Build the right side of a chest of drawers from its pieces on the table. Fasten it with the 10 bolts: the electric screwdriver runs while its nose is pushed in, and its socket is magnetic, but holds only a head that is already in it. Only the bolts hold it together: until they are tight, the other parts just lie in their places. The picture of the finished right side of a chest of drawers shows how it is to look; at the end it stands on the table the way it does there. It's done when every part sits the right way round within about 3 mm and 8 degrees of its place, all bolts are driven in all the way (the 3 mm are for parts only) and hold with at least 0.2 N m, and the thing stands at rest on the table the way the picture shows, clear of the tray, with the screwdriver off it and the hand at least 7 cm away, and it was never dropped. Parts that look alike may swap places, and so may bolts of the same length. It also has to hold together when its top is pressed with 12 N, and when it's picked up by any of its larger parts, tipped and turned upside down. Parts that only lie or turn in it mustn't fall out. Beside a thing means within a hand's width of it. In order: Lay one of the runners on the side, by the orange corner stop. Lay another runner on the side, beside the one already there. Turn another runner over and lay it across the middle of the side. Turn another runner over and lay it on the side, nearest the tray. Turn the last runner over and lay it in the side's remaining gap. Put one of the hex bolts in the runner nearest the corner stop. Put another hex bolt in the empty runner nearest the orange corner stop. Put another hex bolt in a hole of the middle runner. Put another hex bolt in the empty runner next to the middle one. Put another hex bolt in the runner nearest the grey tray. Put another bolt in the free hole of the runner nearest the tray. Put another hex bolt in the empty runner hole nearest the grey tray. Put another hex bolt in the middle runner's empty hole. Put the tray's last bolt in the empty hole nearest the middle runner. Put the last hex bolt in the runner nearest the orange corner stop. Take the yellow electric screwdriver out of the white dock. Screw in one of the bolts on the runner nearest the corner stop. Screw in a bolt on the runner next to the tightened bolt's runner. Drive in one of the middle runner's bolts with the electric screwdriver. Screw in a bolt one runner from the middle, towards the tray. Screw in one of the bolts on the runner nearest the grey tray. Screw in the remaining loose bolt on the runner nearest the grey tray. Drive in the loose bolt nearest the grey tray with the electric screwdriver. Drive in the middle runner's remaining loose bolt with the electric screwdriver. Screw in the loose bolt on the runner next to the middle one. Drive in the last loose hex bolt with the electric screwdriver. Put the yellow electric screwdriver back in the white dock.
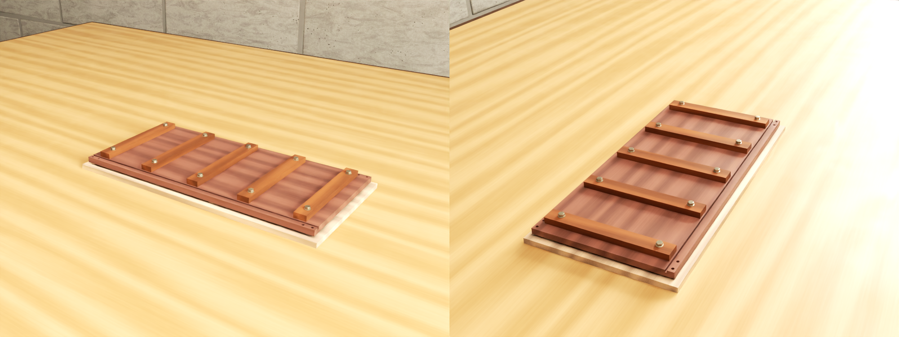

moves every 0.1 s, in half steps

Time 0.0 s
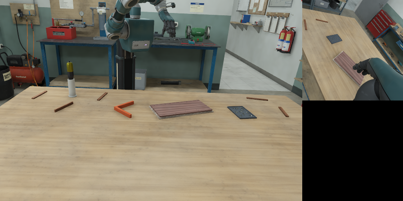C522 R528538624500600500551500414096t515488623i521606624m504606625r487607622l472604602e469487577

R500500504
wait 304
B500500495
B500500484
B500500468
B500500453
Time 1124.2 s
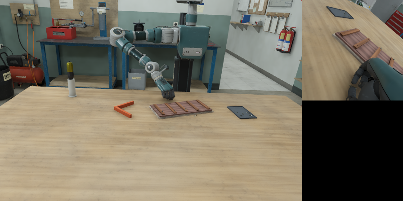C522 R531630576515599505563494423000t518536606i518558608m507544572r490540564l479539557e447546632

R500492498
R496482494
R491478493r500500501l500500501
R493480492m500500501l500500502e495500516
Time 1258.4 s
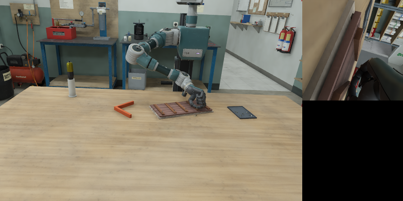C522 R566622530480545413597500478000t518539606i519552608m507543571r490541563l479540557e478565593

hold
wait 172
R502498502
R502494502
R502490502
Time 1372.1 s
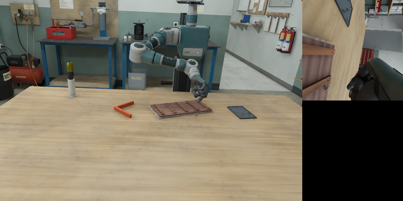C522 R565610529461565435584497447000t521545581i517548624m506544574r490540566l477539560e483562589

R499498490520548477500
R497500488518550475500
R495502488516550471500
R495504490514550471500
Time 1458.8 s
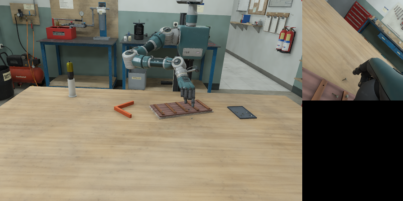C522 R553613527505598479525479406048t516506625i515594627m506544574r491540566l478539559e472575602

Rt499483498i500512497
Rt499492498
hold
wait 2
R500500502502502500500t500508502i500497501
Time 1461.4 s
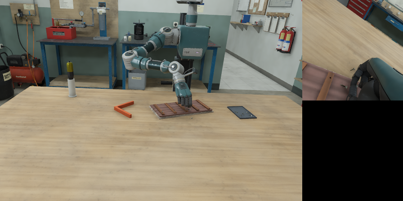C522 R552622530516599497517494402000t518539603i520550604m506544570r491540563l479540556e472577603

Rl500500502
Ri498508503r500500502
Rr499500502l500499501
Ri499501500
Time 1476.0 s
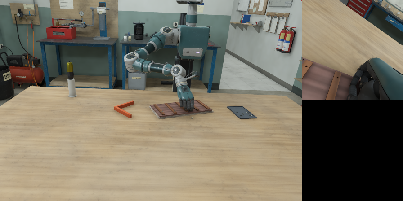C522 R556626530516599496516494402000t517540606i519552607m507544568r490541561l478540555e474580603

hold
hold
Ri500498499
hold
hold
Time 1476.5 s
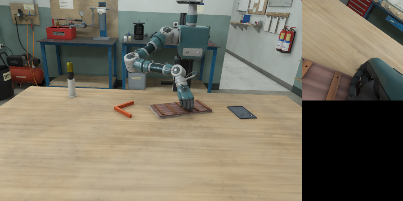C522 R556626530516599496516494402000t518539606i519552607m507544568r490541561l478540555e474580603

Rt500502499
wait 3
R500498500t500501500i500499500r500500501l501500501
R500496500m500500501
R500492502
R502486502m500500502r500500501l500499501
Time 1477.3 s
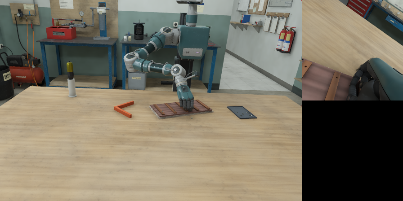C522 R555626530516599496516494402000t518539606i519552608m507544569r490541561l479540556e474580603

R502482502
R502480502r500500501
R500482502m500500501l500500501
R500486502r500500501
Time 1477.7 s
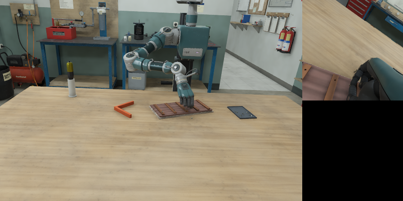C522 R555622530516599496516493402000t518539606i519552608m507544570r490541562l479539557e474578602

R502492502
hold
Rm500500501
hold
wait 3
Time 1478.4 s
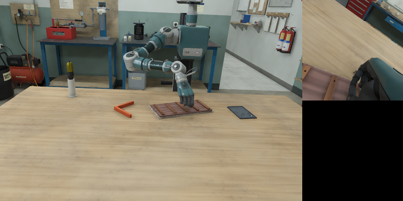C522 R555621530516599496516494402000t518539606i519552608m507544572r490541563l479540557e474578602

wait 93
R502496502
R504486502500498502500
R506468504498494506500
R510454503497486514500
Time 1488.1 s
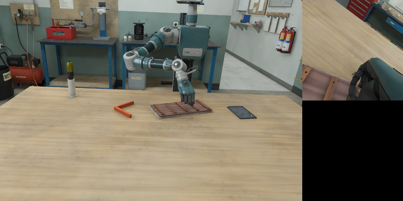C522 R556619530515599496518494402000t518539606i519552608m507544572r490541563l479540557e474577601

R514450503494476526500
R516458501492466537500
R518468503489462541500
R518476503485460539500
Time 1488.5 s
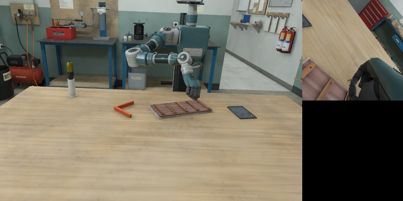C522 R558610530491599490542495410000t518539606i519552608m507544572r490541563l479540557e477570595

R518482505483460539500e515472479
R518488505480462537500
R518494505476462536500
R516500505474462534500
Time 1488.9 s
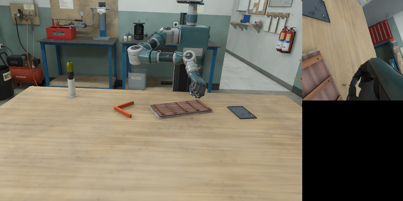C522 R560608530471591470566496425000t518539606i519552608m507544572r490541563l479540557e480566592

R516502505472460532500
R515504507470462530500
R513508509468462526500
R511514509466462524500e485504511
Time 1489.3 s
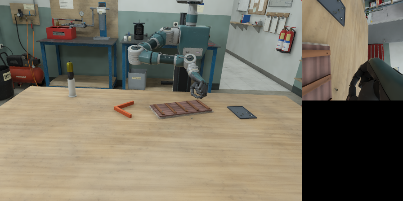C522 R563608530466575444584498446000t518539606i519552608m507544572r490541563l479540557e480566592

R511520507463462523500
R510526505463462521500
R508536505463464517500
R506542506467468512500
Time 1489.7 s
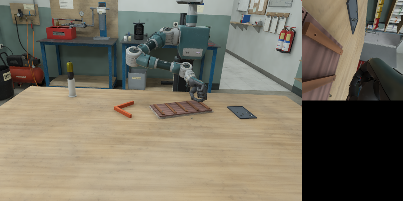C522 R565614530475554419595499470000t518539606i519552608m507544572r490541563l479540557e476569596

R504546506476478508500
R504536504488488505500
R502520502
R502504502498498500500
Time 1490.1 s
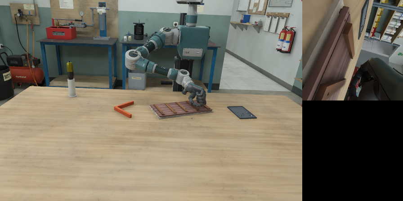C522 R565619530480546414597500478000t518539606i519552608m507544572r490541563l479540557e475575599

hold
hold
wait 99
R502496500
R502494500
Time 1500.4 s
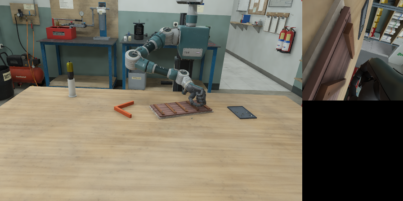C522 R565619530480546413597499478000t518539606i519552608m507544572r490541563l479540557e475575600

R498484506504502500500
R491472517510502497500
R476464532524504494500e468446508
R459466551539506489500
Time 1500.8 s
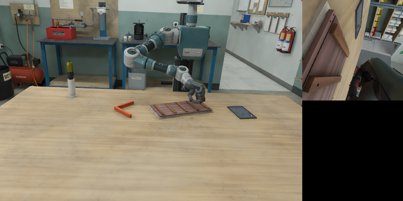C522 R563615533480553418597499476000t518539606i519552608m507544572r490541563l479540557e472570600

R450472563549506485500
R447482570553508482500
R447490570555508482500
R448498568557508480500
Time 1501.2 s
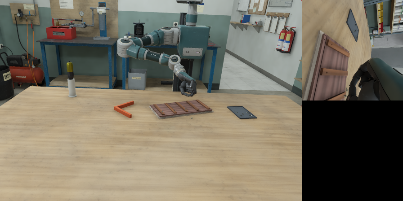C522 R552612547484580442596498471000t518540606i519552608m507544572r490541563l479540557e461557608

R448506568557508478500
R446512568555508478500
R445520570555508478500
R445526570553510476500
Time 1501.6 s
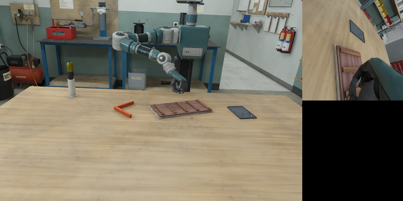C522 R542615561495597476594496465000t518540606i519552608m507544572r490541563l479540557e452550620

R446536566551510477500
R450546559547508479500
R463550545535506484500
R480548529521504489500
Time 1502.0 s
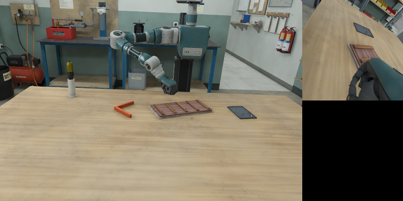C522 R532623574509599507591495458000t518540606i519552608m507544572r490541563l479540557e448551631

R493534517512502495500
R498516506
hold
hold
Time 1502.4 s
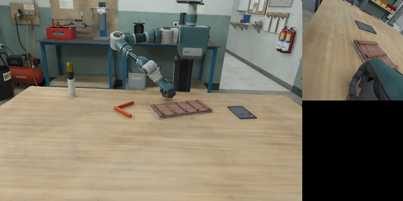C522 R531628576511599512590495457000t518540606i519552608m507544572r490541563l479540557e448552631

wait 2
R502502502
R504506502
R504508502
R504508502
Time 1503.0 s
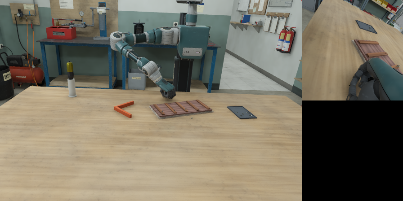C522 R531629576511599512590495457000t518540606i519552608m507544572r490541563l479540557e448553630

R502508502
R502508502
R502508502
R502498502
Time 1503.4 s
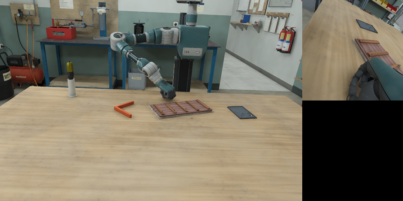C522 R531630576511599512590495457000t518539606i519552608m507544572r490541563l479540557e448553630

hold
hold
hold
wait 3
Rt500501500
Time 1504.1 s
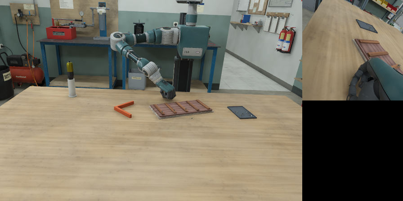C522 R531630576511599512590495457000t518540606i519552608m507544572r490541563l479540557e448553630

Rt500499500i500501500
hold
Rt500497500i500502500
Rt500496500i499506500m500500501r500500501l500500501
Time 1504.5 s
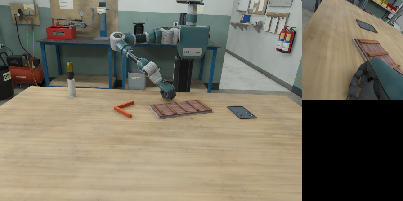C522 R531630576511599512590495457000t518538606i519553608m507544572r490541563l479540557e448553630

Rt500498500m500500502r500500502
Rl500500502
hold
Rr500499501
hold
hold
Rm500500501
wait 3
